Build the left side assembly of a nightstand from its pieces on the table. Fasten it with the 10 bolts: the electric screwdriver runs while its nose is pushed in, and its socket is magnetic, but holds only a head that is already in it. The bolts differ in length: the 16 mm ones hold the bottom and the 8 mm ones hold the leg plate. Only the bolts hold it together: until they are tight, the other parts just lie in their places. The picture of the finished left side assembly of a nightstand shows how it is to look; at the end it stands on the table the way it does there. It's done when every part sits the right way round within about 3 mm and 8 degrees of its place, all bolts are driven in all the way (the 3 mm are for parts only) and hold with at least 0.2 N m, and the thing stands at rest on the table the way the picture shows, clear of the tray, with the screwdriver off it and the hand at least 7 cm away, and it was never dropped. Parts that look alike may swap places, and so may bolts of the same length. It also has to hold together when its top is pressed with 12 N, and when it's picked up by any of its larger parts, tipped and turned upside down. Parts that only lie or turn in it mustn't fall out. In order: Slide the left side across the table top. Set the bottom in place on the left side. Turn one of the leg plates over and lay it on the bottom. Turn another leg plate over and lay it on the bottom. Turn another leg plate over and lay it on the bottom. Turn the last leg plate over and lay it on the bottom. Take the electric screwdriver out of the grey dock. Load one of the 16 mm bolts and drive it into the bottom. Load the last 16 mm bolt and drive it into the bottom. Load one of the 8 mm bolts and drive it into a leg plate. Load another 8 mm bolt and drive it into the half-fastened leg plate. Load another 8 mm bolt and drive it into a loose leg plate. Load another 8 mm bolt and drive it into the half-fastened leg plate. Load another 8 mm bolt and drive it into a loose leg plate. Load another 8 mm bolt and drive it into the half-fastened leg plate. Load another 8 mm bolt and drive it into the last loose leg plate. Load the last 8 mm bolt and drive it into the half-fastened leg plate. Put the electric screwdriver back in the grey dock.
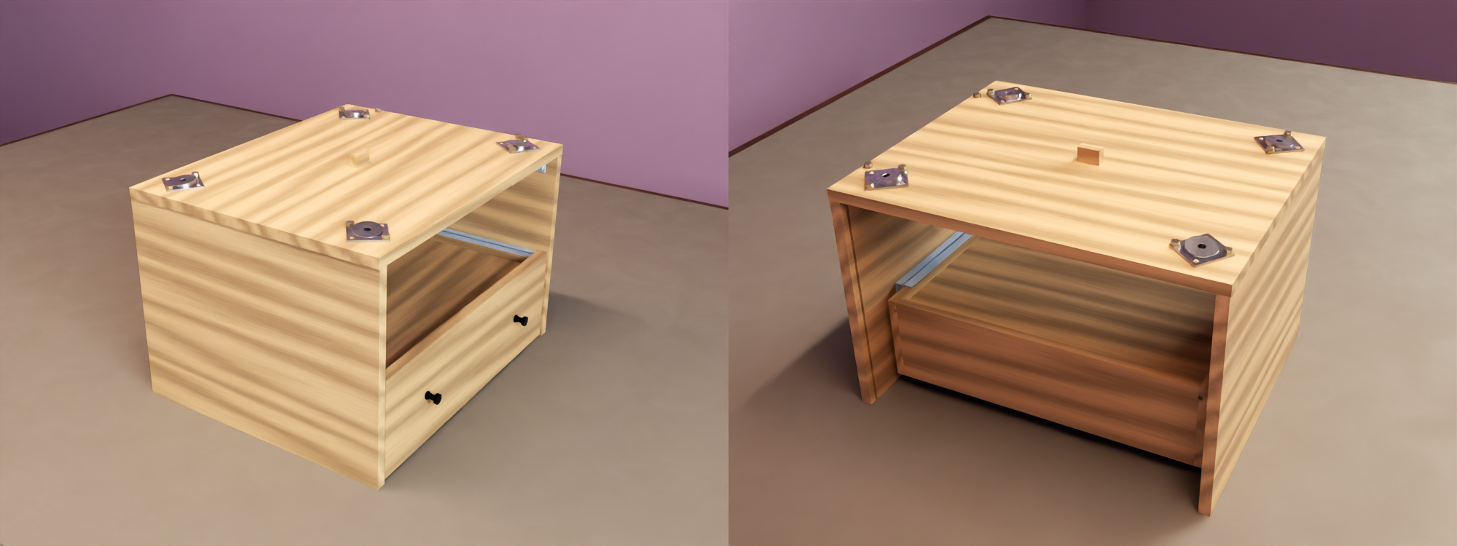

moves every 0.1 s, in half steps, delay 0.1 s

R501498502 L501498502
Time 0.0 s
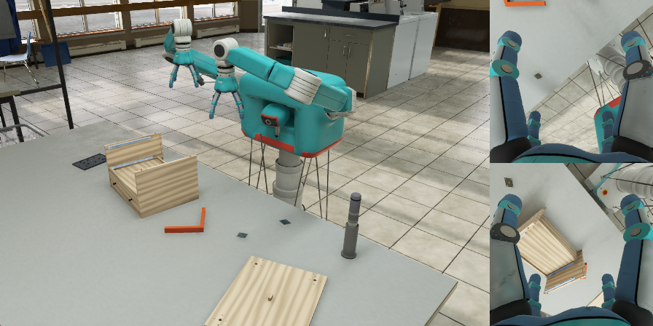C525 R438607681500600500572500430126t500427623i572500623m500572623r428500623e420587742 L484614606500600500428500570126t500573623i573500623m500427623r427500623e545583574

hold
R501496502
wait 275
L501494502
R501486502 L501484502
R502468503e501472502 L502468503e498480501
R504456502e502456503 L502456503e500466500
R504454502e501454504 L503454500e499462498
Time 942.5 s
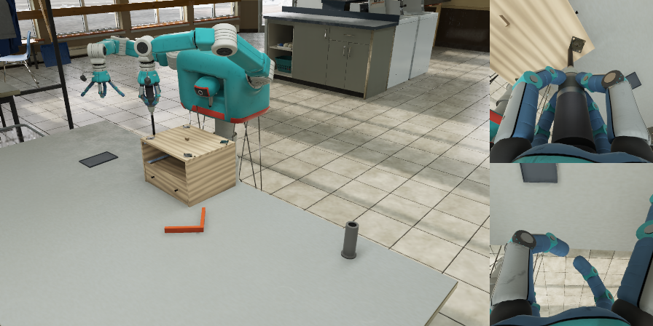C525 R333639735500600501492499600012t500487611i596500608m500513611r410500614e338592807 L408618647499600501443500418022t500516622i517500622m500480622r481500622e481559644

L503500501t499477485m497534475
Lt499477485m497534475r537500471
L501498502t499477485m497534475
Lt499477485m497534475
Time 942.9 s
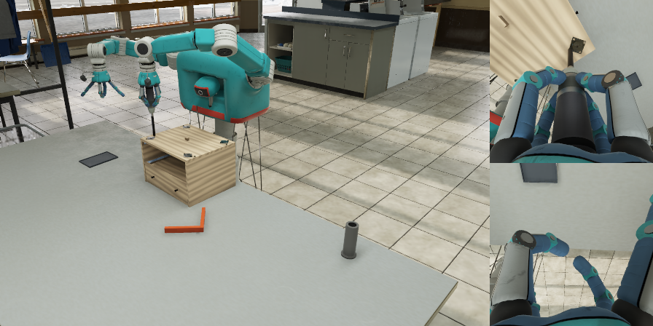C525 R333639735500600501492499600012t500487611i596500608m500513611r410500614e338592807 L408619647499600501443500418022t500516622i517500622m500480622r481500622e481559644

Lt499477485m497534475r537500470
Lt499477485m497534475
Lt499477485m497534475
Lt499477485m497534475
Lt499477485m497534475
L503496501t499477485m497534475
L501502502t499477485m497534475
L501508502t499477485m497534475r537500471
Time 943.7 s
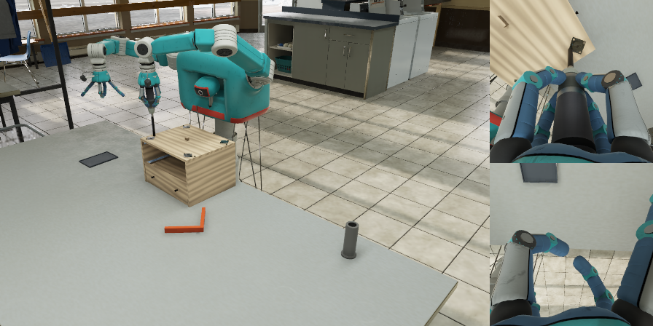C525 R333639735500600501492499600012t500487611i596500608m500513611r410500614e338592807 L408619647499600501443500418022t500516622i517500622m500480622r481500622e481559644

L501510502t499477485m497535475
L503510501t499477485m497534475r537500470
L503508501500500500500t499477485m497534475
Lt499477485m497534475r537500471
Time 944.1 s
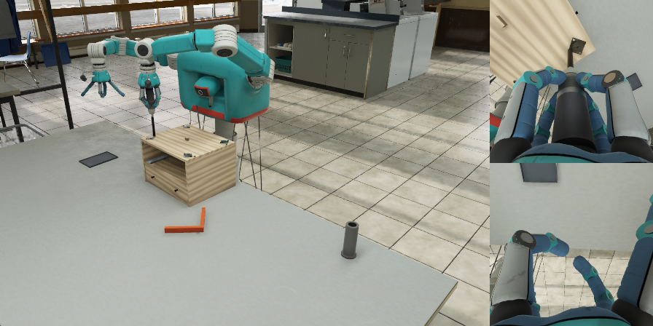C525 R333639735500600501492499600012t500487611i596500608m500513611r410500614e338591807 L408620647498600501443500418022t500516622i517500622m500480622r481500622e481560644

L501506502t499477485m497534475
Lt499477485m497534475
L501508502t499477485m497534475
Lt499477485m497534475r537500470
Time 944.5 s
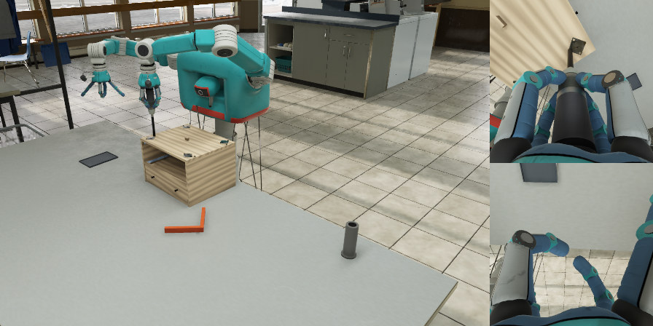C525 R333639735500600501492499600012t500487611i596500608m500513611r410500614e338592807 L408621647498600501443500418022t500515622i517500622m500480622r481500622e481560643

Lt499477485m497534475
L501508502t499477485m497534475
Lt499477485m497534475r537500471
L501508502t499477485m497534475
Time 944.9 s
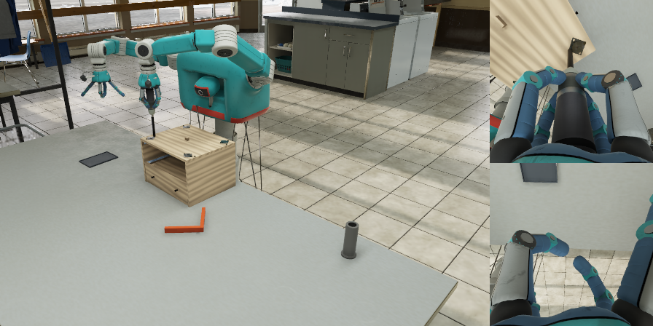C525 R333639735500600501492499600012t500487611i596500608m500513611r410500614e338592807 L408621647498600501443500418022t500515622i517500622m500480622r481500622e481560643

Lt499477485m497534475r537500470
L500510500t499477485m497534475
Lt499477485m497534475
Lt499477485m497535475
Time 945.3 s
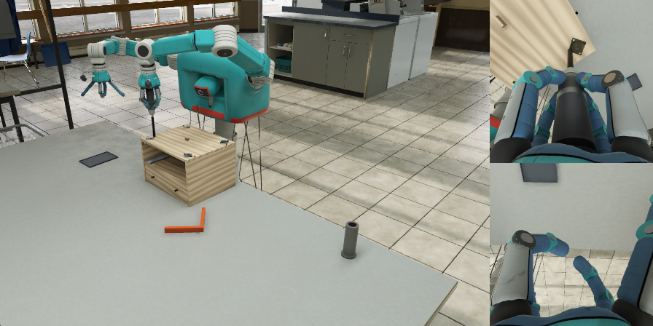C525 R333639735500600501492499600012t500487611i596500608m500513611r410500614e338592807 L408621647498600501443500418022t500515622i517500622m500480622r481500622e481560643

Lt499477485m497535475
Lt499477485m497535475
L503508501t499477485m497535475
Lt499477485m497534475r537500471
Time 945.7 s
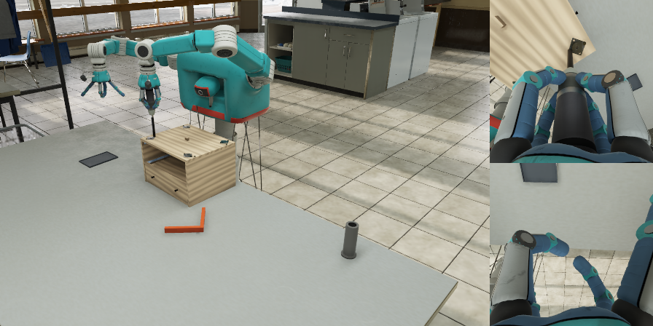C525 R333639735500600501492499600012t500487611i596500608m500513611r410500614e338592807 L408621647498600501443500418022t500515622i517500622m500480622r481500622e481560643

L501508502t499477485m497534475
Lt499477485m497534475
L501508502t499477485m497534475r537500470
Lt499477485m497534475
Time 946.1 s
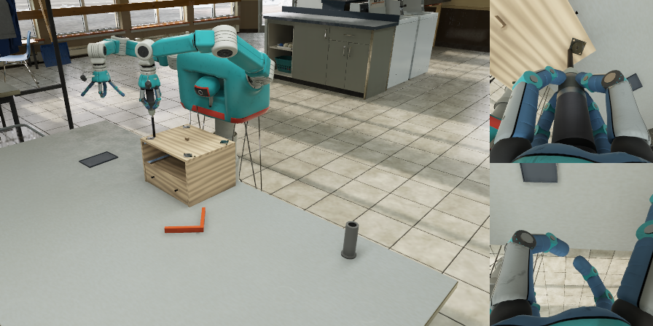C525 R333639735500600501492499600012t500487611i596500608m500513611r410500614e338592807 L408621647498600501443500418022t500515622i517500622m500480622r481500622e481560643

Lt499477485m497534475
L501510502t499477485m497534475r537500471
Lt499477485m497534475
Lt499477485m497534475
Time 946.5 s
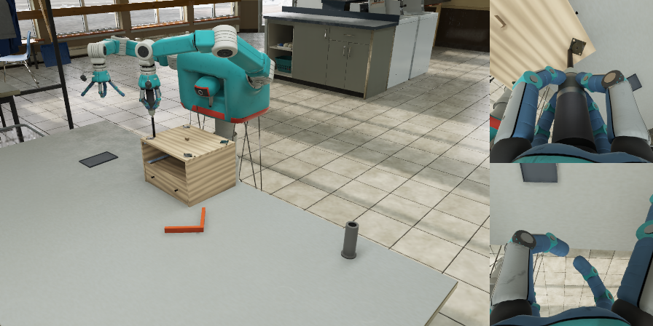C525 R333639735500600501492499600012t500487611i596500608m500513611r410500614e338592807 L408622647498600501444500417022t500516622i517500622m500480622r481500622e481560643

Lt499477485m497534475
Lt499477485m497534475
Lt499477485m497534476
Lt499477485m497534476
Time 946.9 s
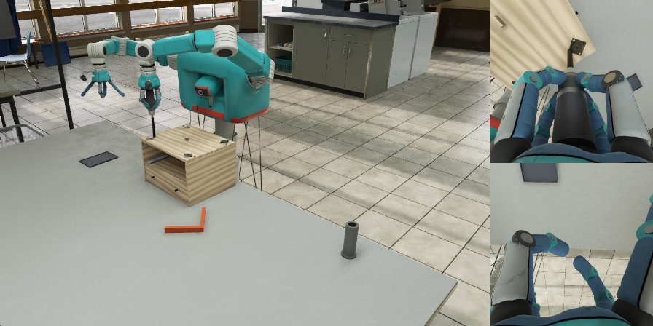C525 R333639735500600501492499600012t500487611i596500608m500513611r410500614e338592807 L408622647498600501443500418022t500516622i517500622m500480622r481500622e481560643

Lt499477485m497534475
Lt499477485m497534475
Lt499477485m497534476
Lt499477485m497534476
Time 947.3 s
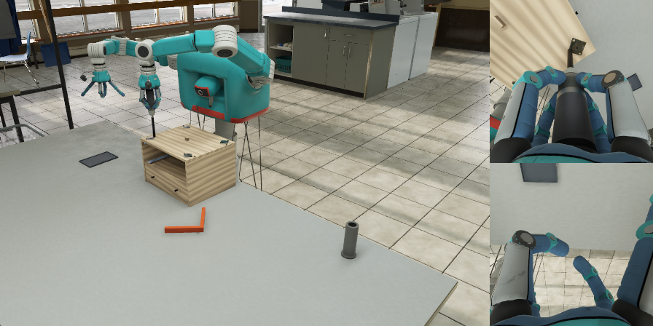C525 R333639735500600501492499600012t500487611i596500608m500513611r410500614e338592807 L408622647498600501443500418022t500516622i517500622m500480622r481500622e481560643

Lt499477485m497534476
Lt499477485m497534475
Lt499477485m497534475
Lt499477485m497534476
Lt499477485m497534476
Lt499477485m497534476
Lt499477485m497534476
Lt499477485m497534476
Lt499477485m497534476
Lt499477485m497534476
Lt499477485m497534476
Lt499477485m497534476
Lt499477485m497534476
Lt499477485m497534476
Lt499477485m497534476
Lt499477485m497534476
Lt499477485m497534476
Lt499477485m497534476
Lt499477485m497534476
Lt499477485m497534476
Lt499477485m497534476
Lt499477485m497534476
Lt499477485m497534476
Lt499477485m497534476
Lt499477485m497534476
Lt499477485m497534476
Lt499477485m497534476
Lt499477485m497534476
Lt499477485m497534476
Lt499477485m497534476
Lt499477485m497534476
Lt499477485m497534476
Lt499477485m497534476
Lt499477485m497534476
Lt499477485m497534476
Lt499477485m497534476
Lt499477485m497534476
Lt499477485m497534476
Lt499477485m497534476
Lt499477485m497534476
Lt499477485m497534476
Lt499477485m497534476
Lt499477485m497534476
Lt499477485m497534476
Lt499477485m497534476
Lt499477485m497534476
Lt499477485m497534476
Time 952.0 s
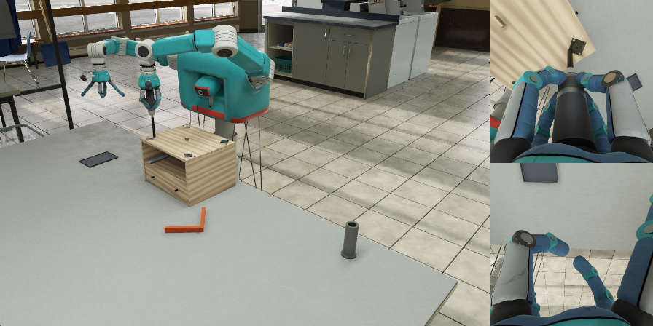C525 R333639735500600501492499600012t500487611i596500608m500513611r410500614e338592807 L408622647498600501443500418022t500516622i517500622m500480622r481500622e481560643

Lt499477485m497534476
Lt499477485m497534476
Lt499477485m497534476
Lt499477485m497534476
Lt499477485m497534476
Lt499477485m497534476
Lt499477485m497534476
Lt499477485m497534476
Lt499477485m497534476
Lt499477485m497534476
Lt499477485m497534476
Lt499477485m497534476
Lt499477485m497534476
Lt499477485m497534476
Lt499477485m497534476
Lt499477485m497534476
Lt499477485m497534476
Lt499477485m497534476
Lt499477485m497534476
Lt499477485m497534476
Lt499477485m497534476
Lt499477485m497534476
L502508499t499477485m497534476
L502506499t499477485m497534476
L501500502t499477485m497534476
L501494502t499477485m497534476
L503486501i464500472m497534475
L504478499m497534475
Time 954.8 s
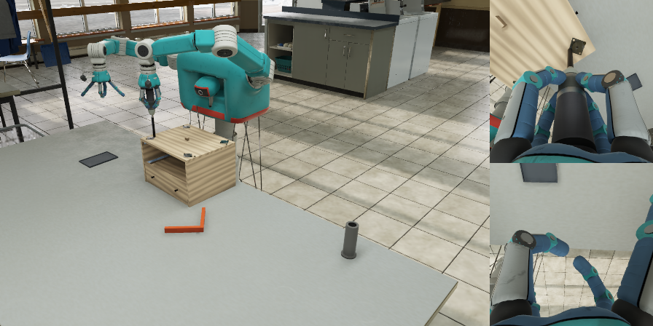C525 R333639735500600501492499600012t500487611i596500608m500513611r410500614e338592807 L408621647498600501443500418022t500516622i517500622m500480622r481500622e481560643

L512466497500498500500m497534475
L524458494500494500500m497534475
L542460487498490501500m497534475
L557462477500486500500m497534475
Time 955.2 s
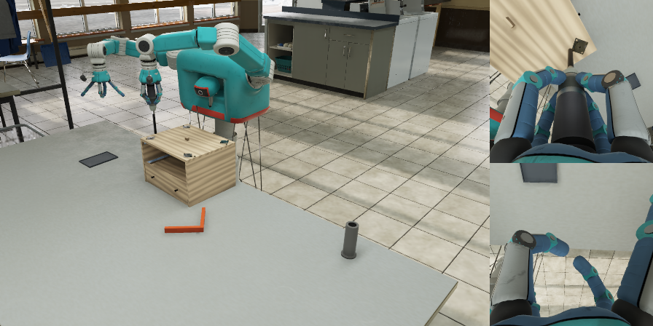C525 R333639735500600501492499600012t500487611i596500608m500513611r410500614e338591807 L410615646499600501445500417022t500516622i517500622m500480622r481500622e484558643

L570466471500482500500m497534475
L576472470500482500500m497534475
L578478470500482500500m497534475
L577482469502482499500m497534475
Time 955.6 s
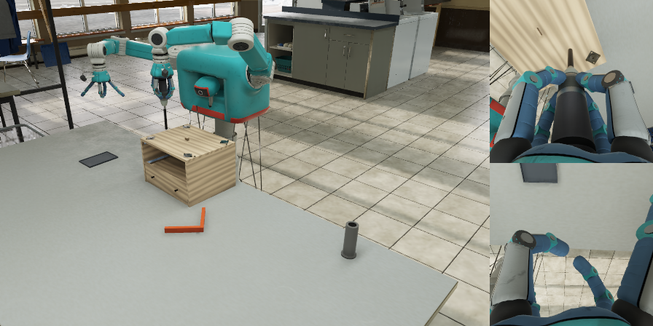C525 R333639735500600501492499600012t500487611i596500608m500513611r410500614e338591807 L424609640498600501455500411022t500516622i517500622m500480622r481500622e498553640

L577482469501482497500m497534475
L576484470499484498500m497534475
L576484470500484500500m497534475
L576484470500484500500m497534475
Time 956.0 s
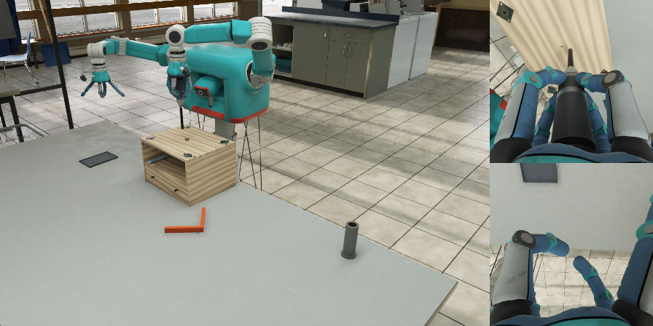C525 R333639735500600501492499600012t500487611i596500608m500513611r410500614e338592807 L439607634499600501466500406022t500516622i517500622m500480622r481500622e514553637

L576486470502482499500m497534475
L574488471502482499500m497534475e565506505
L576488470499484498500m497534475
L576488470499484498500m497534475
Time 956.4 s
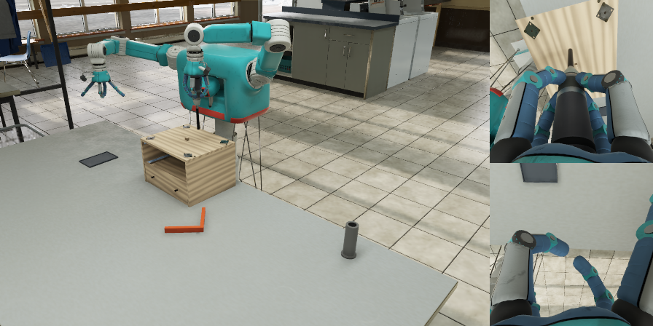C525 R333639735500600501492499600012t500487611i596500608m500513611r410500614e338592807 L457605626498600501480501402022t500516622i517500622m500480622r481500622e530554637

L575490468500484500500m497534475
L575492468500482500500m497534475
L575492468499482498500m497534475
L573490469501484497500m497534475
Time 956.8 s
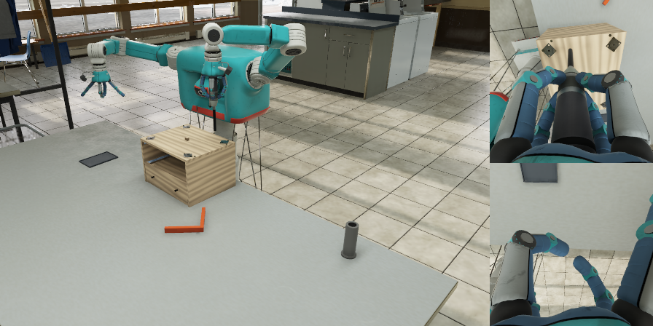C525 R333639735500600501492499600012t500487611i596500608m500513611r410500614e338592807 L474603618498600501493501400022t500516622i517500622m500480622r481500622e544558638

L573490469502484499500m497534475
L575492468500482500500m497534475
L576494467499482498500m497534475e546518515
L575494468499484498500m497534475
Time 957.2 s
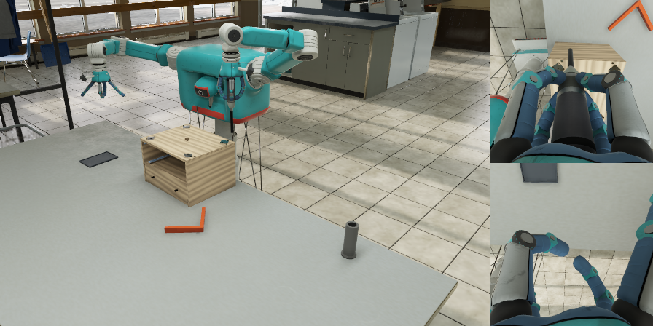C525 R333639735500600501492499600012t500487611i596500608m500513611r410500614e338592807 L490603611499600501506501400022t500516622i517500622m500480622r481500622e555564640

L573494469500484500500m497534475
L576494470500482500500m497534475
L577494469499482498500m497534475
L576496470499484498500m497534475
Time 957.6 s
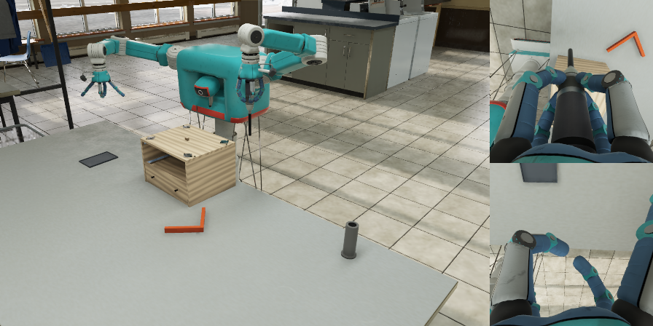C525 R333639735500600501492499600012t500487611i596500608m500513611r410500614e338591807 L506602604499600501519501402022t500516622i517500622m500480622r481500622e564569644

L574496471500484500500m497534475
L574496471500484500500m497534475
L576498470499484498500m497534475
L575498468499482498500m497534475
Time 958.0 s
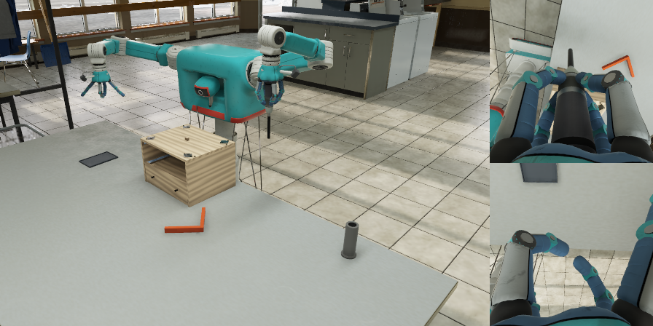C525 R333639735500600501492499600012t500487611i596500608m500513611r410500614e338591807 L522603597499600501531501405022t500516622i517500622m500480622r481500622e570573646

L575498468500482500500m497534475
L575502468500482500500m497534475
L576506467499484498500m497534475
L576510470499486498500m497534475
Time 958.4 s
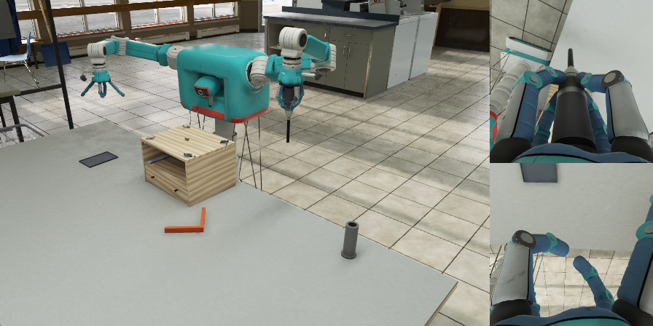C525 R333639735500600501492499600012t500487611i596500608m500513611r410500614e338591807 L539604590499600501544501410022t500516622i517500622m500480622r481500622e573576648

L570514471500488500500m497534475r537500470
L563516476500492500500m497534475
L547512481499496498500t499477485m497534476
L531506489499496498500t499477485m497534476
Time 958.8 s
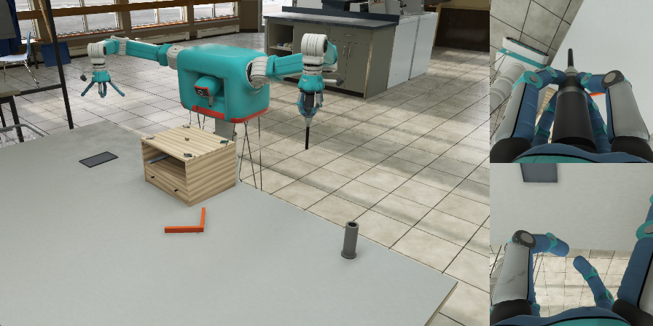C525 R333639735500600501492499600012t500487611i596500608m500513611r410500614e338591807 L554607583499600501551501414022t500516622i517500622m500480622r481500622e573577648

L516502495m497534475
Lm497534475
Lt499477485m497534476
Lt499477485m497534476
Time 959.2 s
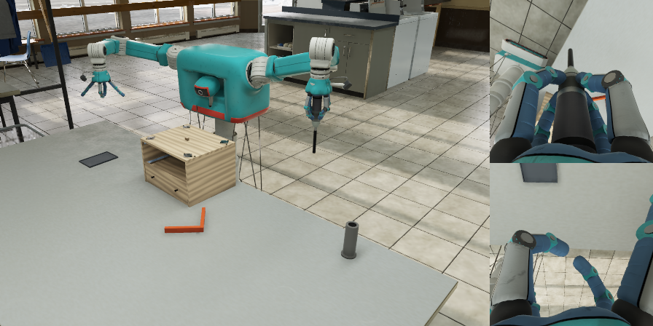C525 R333639735500600501492499600012t500487611i596500608m500513611r410500614e338591807 L558609581500600501553501415022t500516622i517500622m500480622r481500622e573577648

L501494502t499477485m497534476
Lm497534475
Lm497534475
Lt499477485m497534476
Lt499477485m497534476
Lt499477485m497534476
Lm497534475
Lm497534475
Lt499477485m497534476
Lt499477485m497534476
Lt499477485m497534476
Lm497534475
Lm497534475
Lt499477485m497534476
Lt499477485m497534476
Lt499477485m497534476
Lt499477485m497534476
Lt499477485m497534476
Lt499477485m497534476
Lt499477485m497534476
Lt499477485m497534476
Lt499477485m497534476
Lt499477485m497534476
Lt499477485m497534476
Lt499477485m497534476
Lt499477485m497534476
Lt499477485m497534476
Lt499477485m497534476
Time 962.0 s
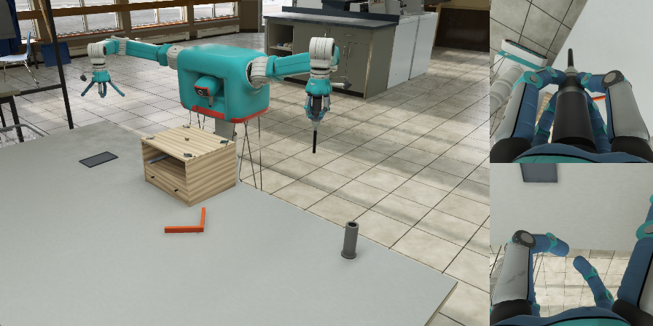C525 R333639735500600501492499600012t500487611i596500608m500513611r410500614e338591807 L558609581500600500553500415022t500516622i517500622m500480622r481500622e573577648

Lt499477485m497534476
Lt499477485m497534476
Lt499477485m497534476
Lt499477485m497534476
Lt499477485m497534476
Lt499477485m497534476
Lt499477485m497534476
R501496504 L497494499t499477485m497534476 B499500496
R500496512500502500500 L488494496500502500500t499477485m497534476 B497500489
R498496523500506500500 L475494490500506500500t499477485m497534476 B496500480
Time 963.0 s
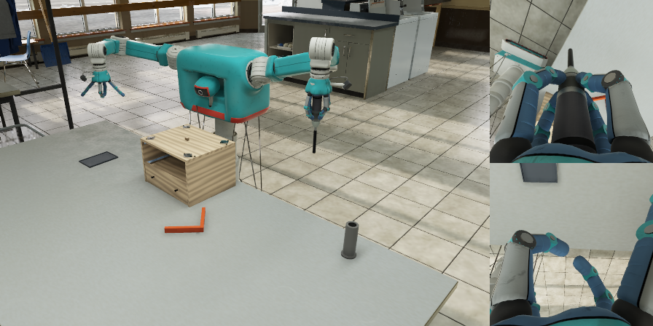C525 R333639736500600501492499600012t500487611i596500608m500513611r410500614e338591808 L558609581500600501553500415022t500516622i517500622m500480622r481500622e573577648

R499496534498508501500 L465494487500506500500t499477485m497534476 B494500472
R498498536498506501500 L459496487500506500500t499477485m497534476 B492499466
R499498536500506500500 L460496489498506501500t499477485m497534476 B491498460
R498498534499506498500 L460496490498506501500t499477485m497534476 B490497453
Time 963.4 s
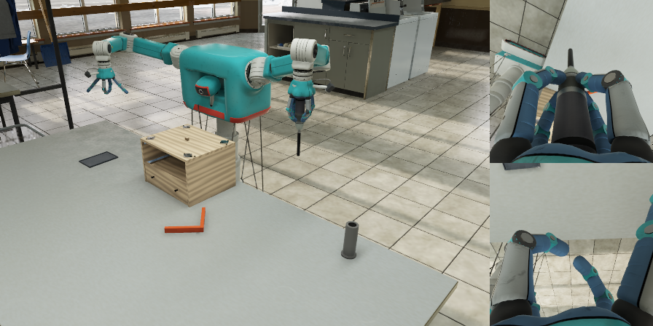C525 R334639752499600500504500600012t500487611i596500608m500513611r410500614e347590824 L541609574500600501543501410022t500516622i517500622m500480622r481500622e564575640

R497498535499506498500 L455494492500508500500t499477485m497534476 B488496444
R500498540500506500500 L454494495500508500500t499477485m497534476 B486495437
R504496540500508500500 L453494496500506500500t499477485m497534476 B485494429
R504496541500508500500 L451496498500506500500t499477485m497534476 B485493420
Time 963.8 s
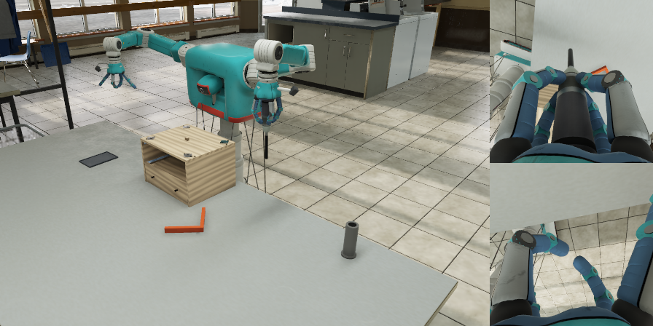C525 R339639776500600500518500598012t500487611i596500608m500513611r410500614e366587848 L517609569500600501529501404022t500516622i517500622m500480622r481500622e548573630

R504498542500508500500 L446496501500508500500t499477485m497534476 B484492413
R507498541501506498500 L448494505500508500500t499477485m497534476 B483492406
R513496535500506500500 L459494506499506502500t499477485m497534476 B482490400
R513496534500506500500 L461496510499506502500t499477485m497534476 B482488395
